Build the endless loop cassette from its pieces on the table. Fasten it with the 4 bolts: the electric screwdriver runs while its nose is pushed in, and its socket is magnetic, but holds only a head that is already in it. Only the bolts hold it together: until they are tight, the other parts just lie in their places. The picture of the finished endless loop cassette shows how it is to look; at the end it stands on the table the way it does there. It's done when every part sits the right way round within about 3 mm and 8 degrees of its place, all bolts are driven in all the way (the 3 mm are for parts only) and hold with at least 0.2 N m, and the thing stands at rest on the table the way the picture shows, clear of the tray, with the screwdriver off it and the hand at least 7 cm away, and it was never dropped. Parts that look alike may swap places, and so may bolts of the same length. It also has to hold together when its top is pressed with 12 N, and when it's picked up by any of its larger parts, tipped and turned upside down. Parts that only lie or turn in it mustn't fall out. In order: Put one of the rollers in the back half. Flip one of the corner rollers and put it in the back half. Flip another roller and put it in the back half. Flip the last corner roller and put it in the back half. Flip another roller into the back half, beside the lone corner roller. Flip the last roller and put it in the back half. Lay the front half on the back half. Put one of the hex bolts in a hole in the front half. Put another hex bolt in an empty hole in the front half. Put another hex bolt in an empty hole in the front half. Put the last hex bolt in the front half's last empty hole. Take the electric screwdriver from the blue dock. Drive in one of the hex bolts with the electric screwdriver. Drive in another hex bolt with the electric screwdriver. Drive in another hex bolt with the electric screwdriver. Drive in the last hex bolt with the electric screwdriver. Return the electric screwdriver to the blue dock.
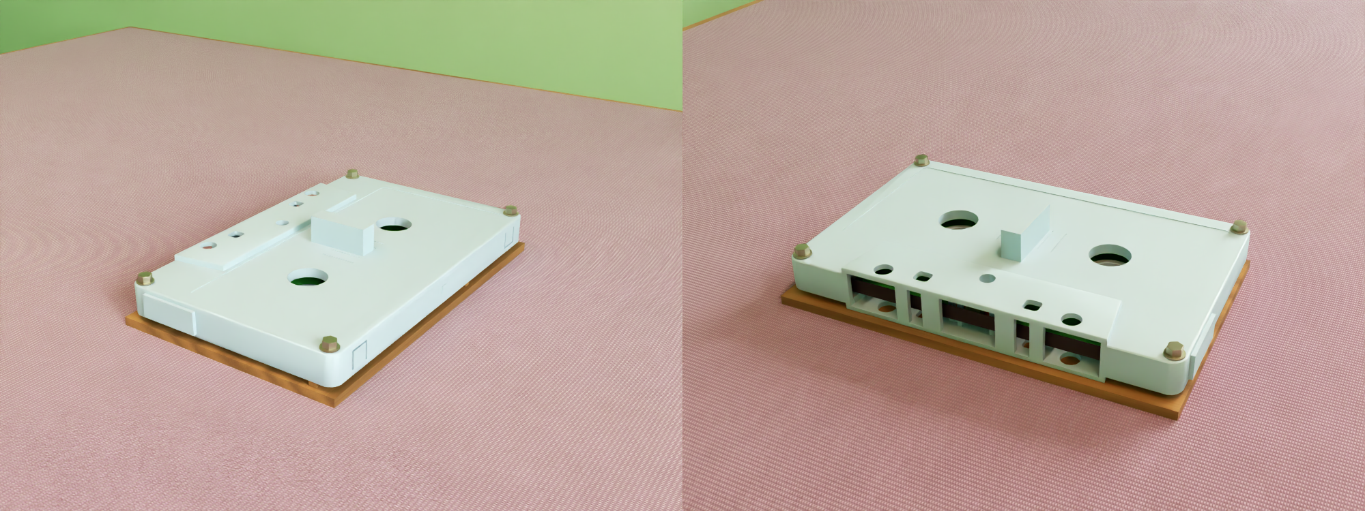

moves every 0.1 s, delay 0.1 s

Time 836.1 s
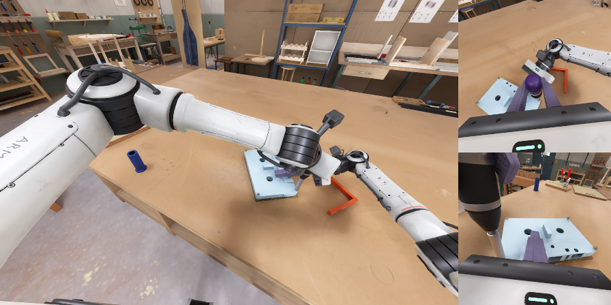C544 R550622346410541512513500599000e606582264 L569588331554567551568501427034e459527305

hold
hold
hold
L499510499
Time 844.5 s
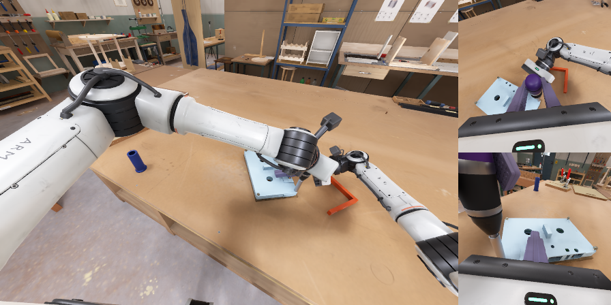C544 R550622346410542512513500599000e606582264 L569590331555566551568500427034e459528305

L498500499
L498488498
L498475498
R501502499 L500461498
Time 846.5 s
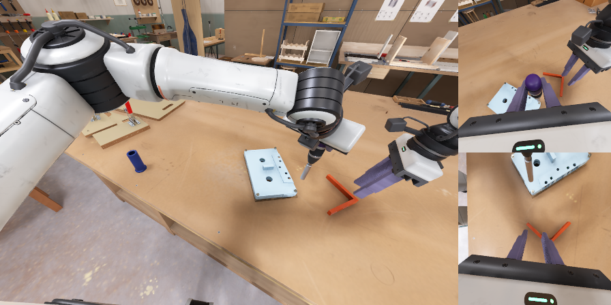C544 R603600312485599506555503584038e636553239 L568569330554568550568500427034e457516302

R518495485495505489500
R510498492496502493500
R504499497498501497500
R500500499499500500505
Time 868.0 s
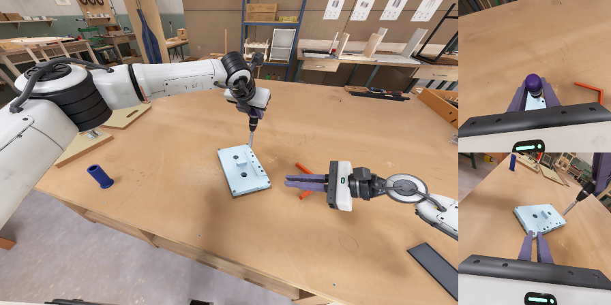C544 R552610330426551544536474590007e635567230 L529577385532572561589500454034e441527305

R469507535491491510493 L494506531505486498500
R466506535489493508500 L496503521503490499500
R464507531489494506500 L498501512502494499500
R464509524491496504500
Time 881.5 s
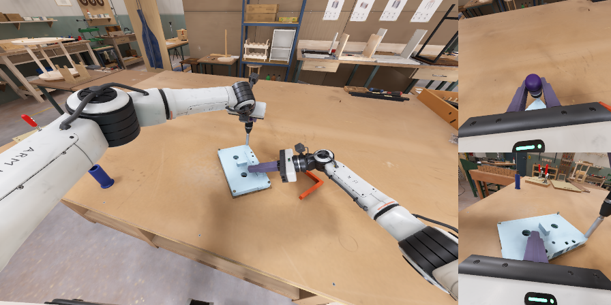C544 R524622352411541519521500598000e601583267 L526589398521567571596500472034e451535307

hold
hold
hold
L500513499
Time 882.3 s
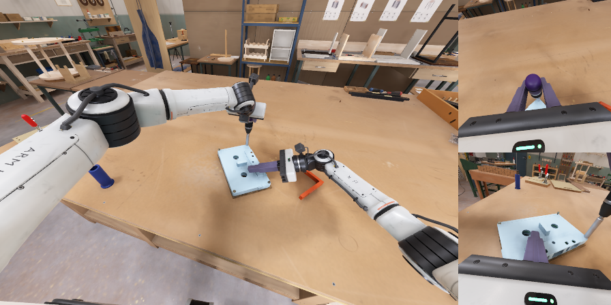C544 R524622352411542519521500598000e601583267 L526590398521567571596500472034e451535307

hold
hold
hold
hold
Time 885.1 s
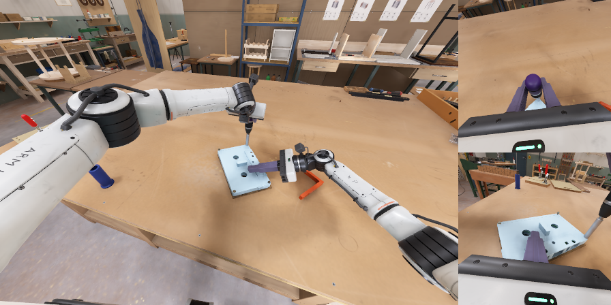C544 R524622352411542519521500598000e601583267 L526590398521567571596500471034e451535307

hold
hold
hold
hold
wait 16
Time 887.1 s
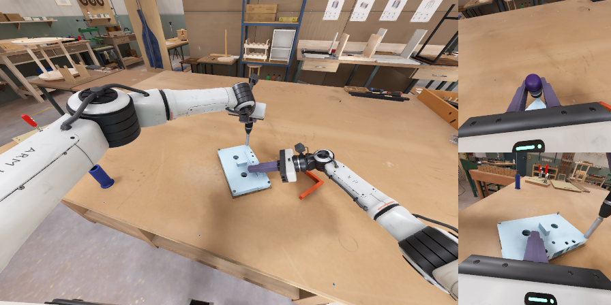C544 R524622352411542519521500598000e601583267 L526590398521567571596500471034e451535307

hold
hold
hold
hold
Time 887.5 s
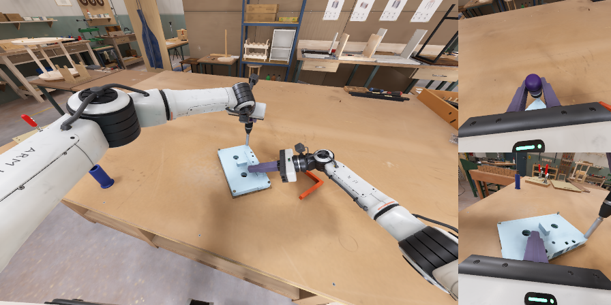C544 R524622352411542519521500598000e601583267 L526590398521567571596500471034e451535307

hold
hold
hold
hold
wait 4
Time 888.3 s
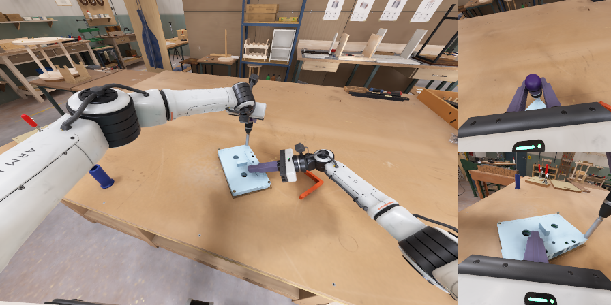C544 R524622352411542519521500598000e601583267 L526590398521567571596500471034e451535307

L499508499
L499501499
L495490498
L487479495
L475468492
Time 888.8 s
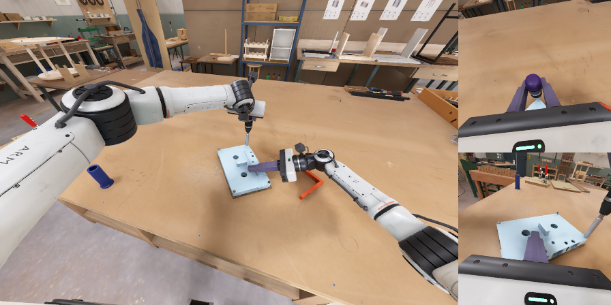C544 R524622352411541519521500598000e601583266 L523586396521568571596500472034e447532306

L467468490
L460479489
L456491488
L456501487
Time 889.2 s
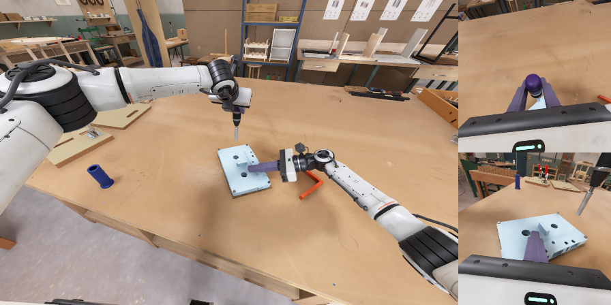C544 R524622352411541519521500598000e601583266 L510576392521568570596500471034e435527305

L459509489
L466510491
L477508494
L487504496
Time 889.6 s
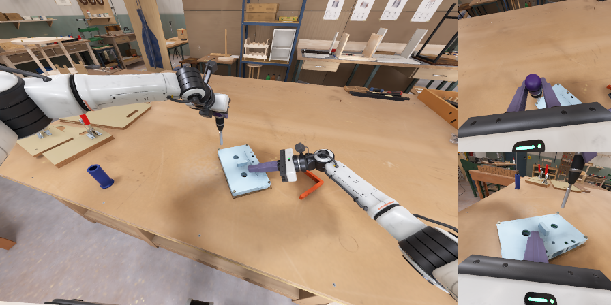C544 R524622352411541519521500598000e601583266 L493580387521568570596500471034e415528300

hold
hold
hold
hold
hold
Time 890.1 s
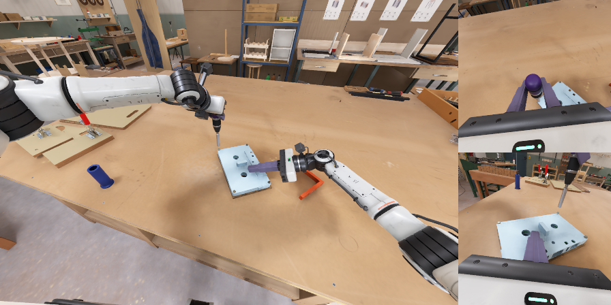C544 R524622352411541519521500598000e601583266 L492581387521568570596500472034e414528300

hold
hold
hold
hold
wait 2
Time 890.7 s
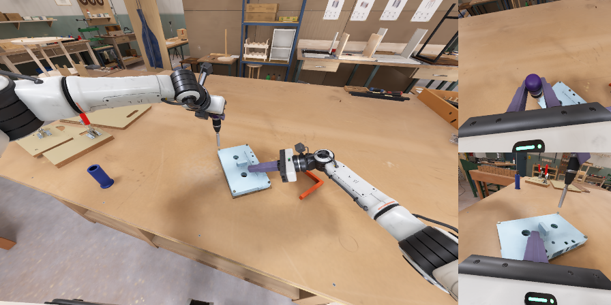C544 R524622352411541519521500598000e601583266 L492581387521568570596500472034e414528300

hold
hold
hold
hold
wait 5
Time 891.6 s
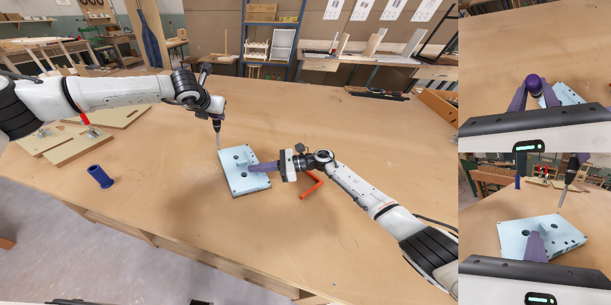C544 R524622352411541519521500598000e601583266 L492581387521568570596500472034e414528300

hold
hold
hold
hold
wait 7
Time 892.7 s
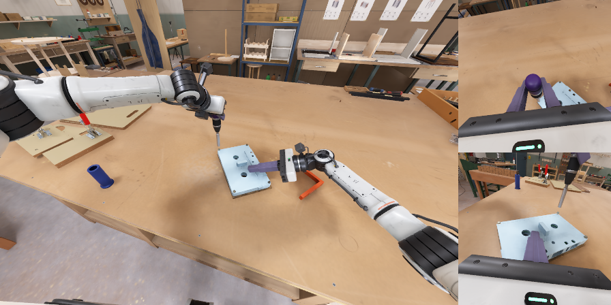C544 R524622352411541519521500598000e601583266 L492581387521568570596500472034e414528300

hold
hold
hold
hold
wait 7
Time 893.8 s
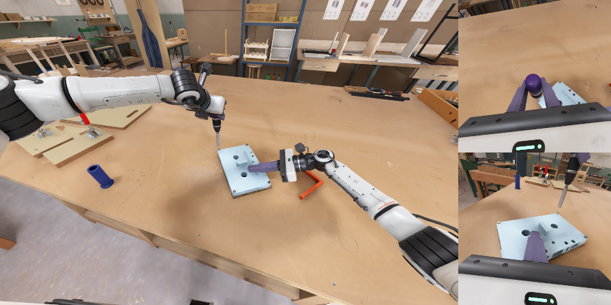C544 R524622352411541519521500598000e601583266 L492581387521568570596500472034e414528300

hold
hold
hold
hold
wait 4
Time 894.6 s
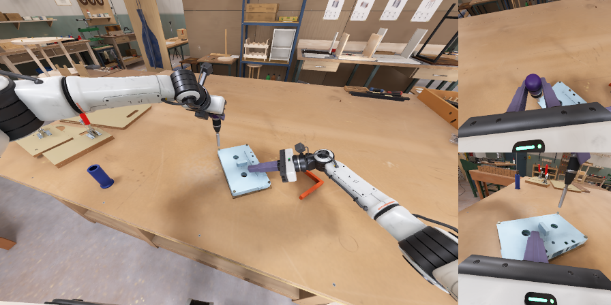C544 R524622352411541519521500598000e601583266 L492581387521568570596500472034e414528300

hold
hold
hold
hold
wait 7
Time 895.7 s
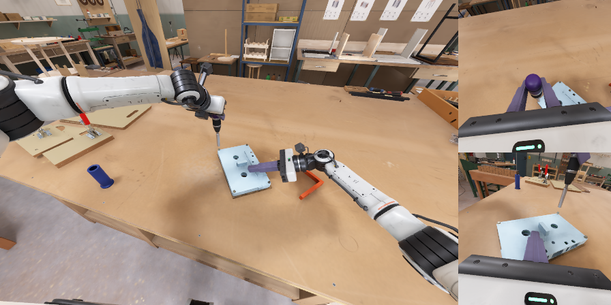C544 R524622352411541519521500598000e601583266 L492581387521568570596500472034e414528300

hold
hold
hold
hold
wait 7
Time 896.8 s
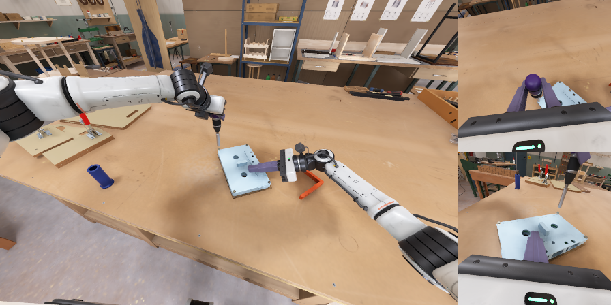C544 R524622352411541519521500598000e601583266 L492581387521568570596500472034e414528300

hold
hold
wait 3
L500500500
L500502501
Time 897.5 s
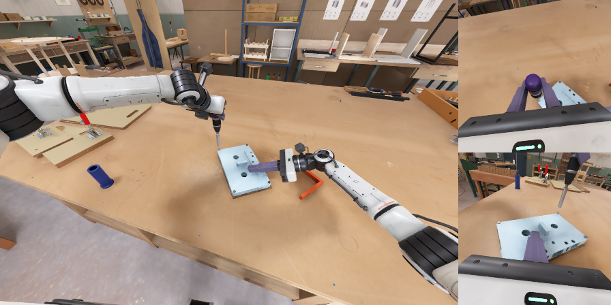C544 R524622352411541519521500598000e601583266 L492581387521568570596500472034e414528300

L499504501
L500505500
L500505500
L501505500
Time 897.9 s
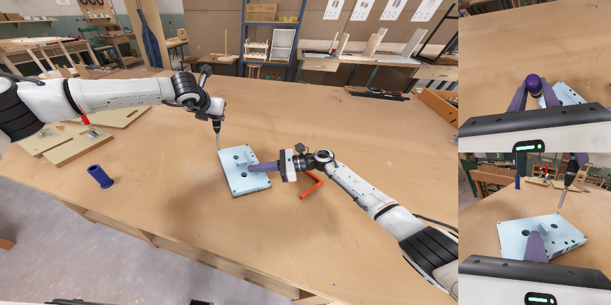C544 R524622352411541519521500598000e601583266 L492583387521568570596500472034e414529300

L501504500
L501504501
L501504501
L500505500
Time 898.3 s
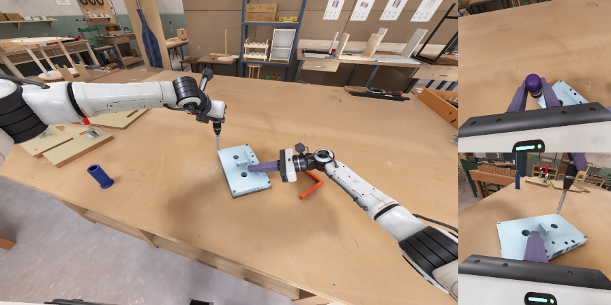C544 R524622352411541519521500598000e601583266 L492585387521568570596500472034e415530300

L500505500
L500505500
L500505499
L500506498
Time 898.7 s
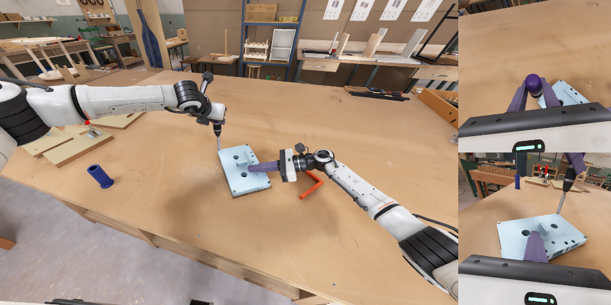C544 R524622352411541519521500598000e601583266 L492587387521568570596500472034e415531300

L499506498
L499508498
L499510499
L499512499
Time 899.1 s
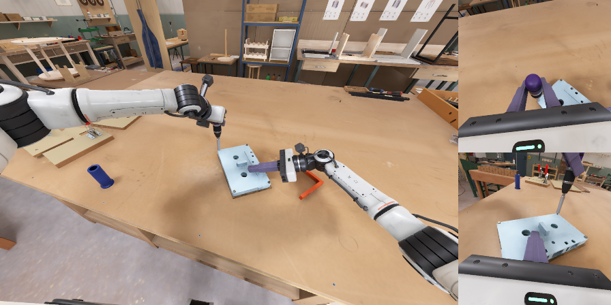C544 R524622352411541519521500598000e601583267 L492588387521567571596500471034e414532300

L499512499
L499512499
L498512500
L498513500
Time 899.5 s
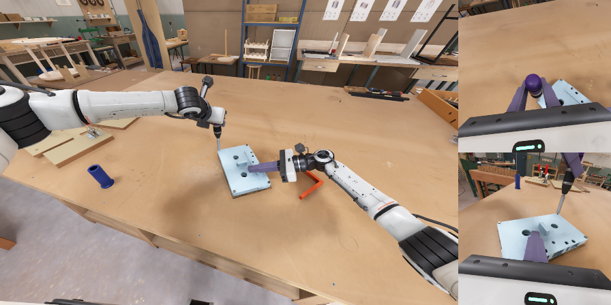C544 R524622352411541520521500598000e601583267 L492588387521567571596500471034e414532301

hold
hold
hold
L498513500
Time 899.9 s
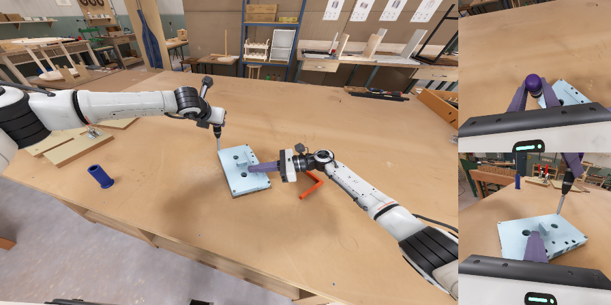C544 R524622352411541519521500598000e601583267 L492588387521567571596500471034e414532301

hold
hold
L499513500
hold
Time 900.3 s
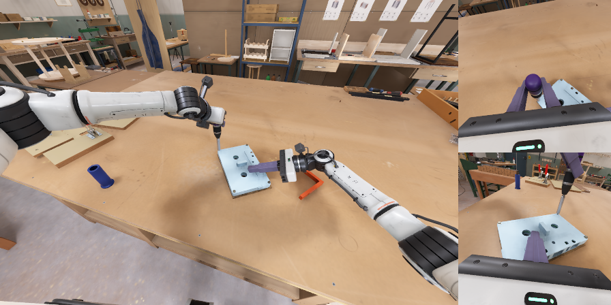C544 R524622352411541519521500598000e601583267 L492589387521567571596500471034e414532300

hold
L499513499
L498514500
hold
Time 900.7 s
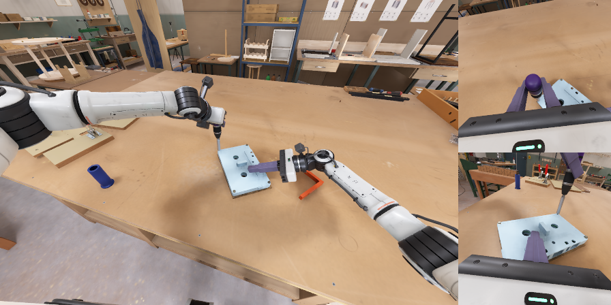C544 R524622352411541519521500598000e601583267 L492589387521567571596500471034e414533301

L498514500
hold
L499514499
hold
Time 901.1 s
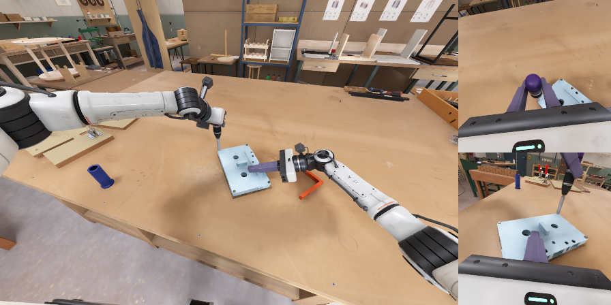C544 R524622352411541519521500598000e601583267 L492589387521567571596500471034e414533301

L498514499
L498515499
L498515500
L499515500
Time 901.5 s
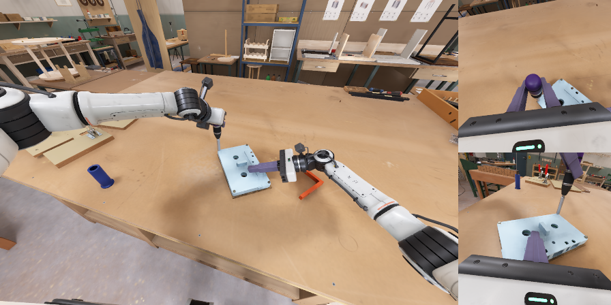C544 R524622352411541519521500598000e601583267 L492589387521566572596500471034e414533301

hold
hold
hold
hold
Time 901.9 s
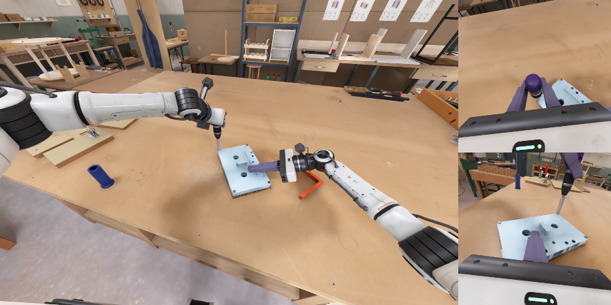C544 R524622352411541519521500598000e601583267 L492589387521567571596500471034e414533301

hold
hold
hold
hold
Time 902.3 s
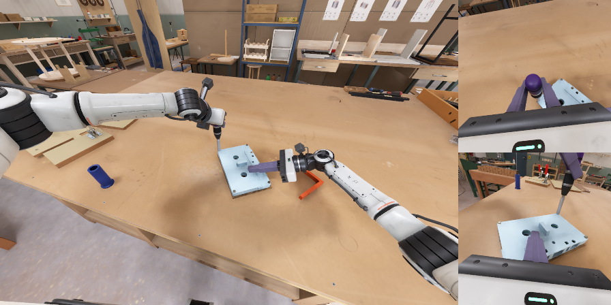C544 R524622352411541519521500598000e601583267 L492589387521567571596500471034e414533301

hold
hold
hold
hold
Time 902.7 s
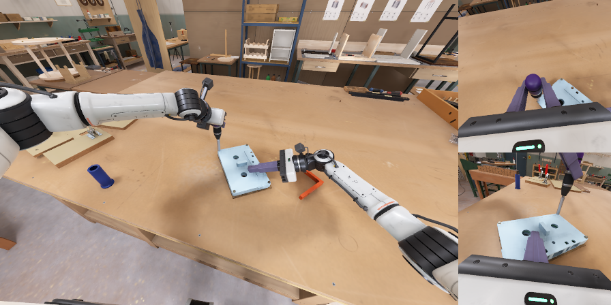C544 R524622352411541519521500598000e601583267 L492590387521567571596500471034e414533301

hold
hold
hold
hold
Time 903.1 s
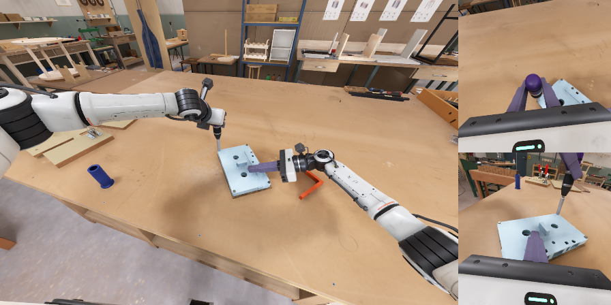C544 R524622352411541519521500598000e601583267 L492590387521567571596500472034e414533301

hold
hold
hold
hold
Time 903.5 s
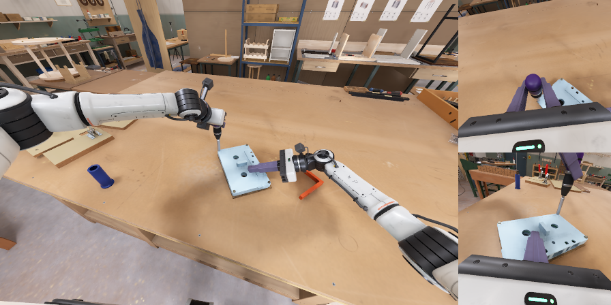C544 R524622352411541519521500598000e601583267 L492590387521567571596500471034e414533301

hold
hold
hold
hold
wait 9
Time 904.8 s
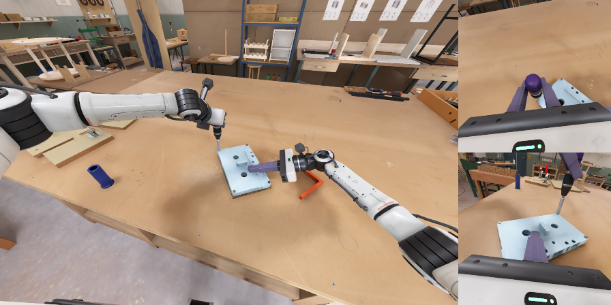C544 R524622352411541519521500598000e601583267 L492590387521567571596500471034e414533301

hold
hold
hold
hold
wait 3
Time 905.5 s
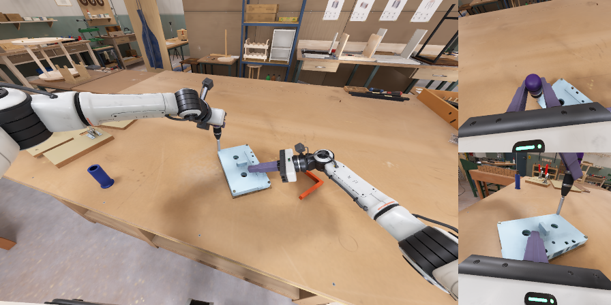C544 R524622352411541519521500598000e601583267 L492590387521567571596500471034e414533301

hold
hold
hold
hold
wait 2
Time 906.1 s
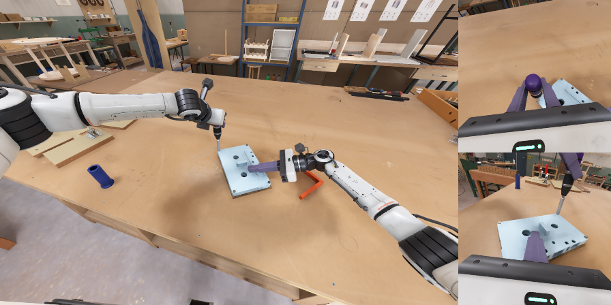C544 R524622352411541519521500598000e601583267 L492590387521567571596500471034e414533301

hold
hold
hold
hold
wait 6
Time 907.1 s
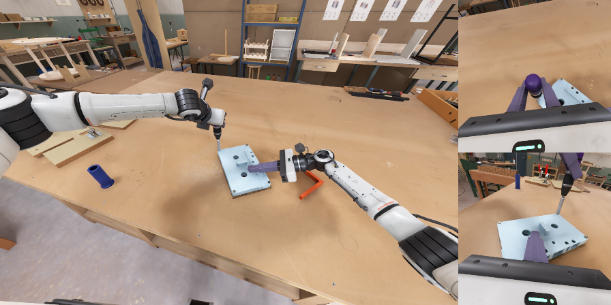C544 R524622352411541519521500598000e601583267 L492590387521567571596500471034e414533301

hold
hold
hold
hold
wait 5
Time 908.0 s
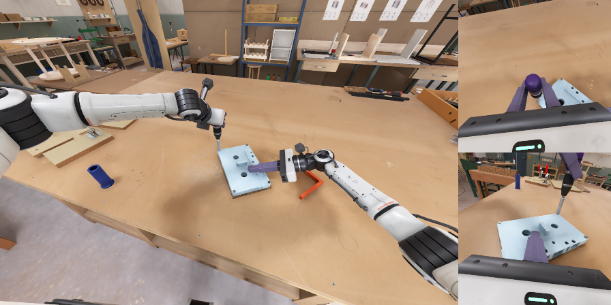C544 R524622352411541519521500598000e601583267 L492590387521567571596500471034e414533301

hold
hold
hold
hold
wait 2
